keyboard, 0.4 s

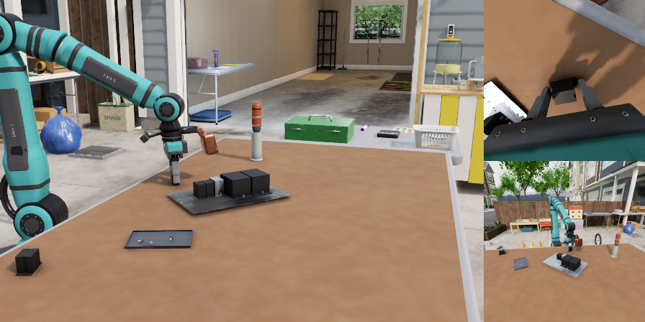R -216 453 1576, 4 100 1, -26 0 97, 53. Camera 475, 0 25 97, 100 0 0

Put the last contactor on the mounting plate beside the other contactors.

> x37
